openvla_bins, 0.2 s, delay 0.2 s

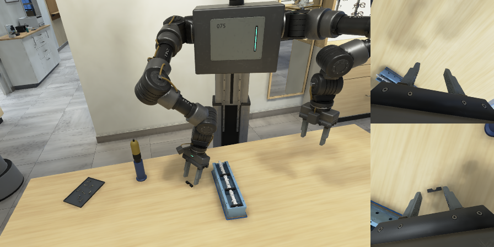R 25 229 1005, -20 94 28, -66 -34 67, 54. L 467 51 874, 7 86 50, 60 37 -71, 60. Base. Camera 744, -7 -86 -51

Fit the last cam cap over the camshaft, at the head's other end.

128 129 131 128 128 128 125 128 128 128 128 128 128 140 128 128 128
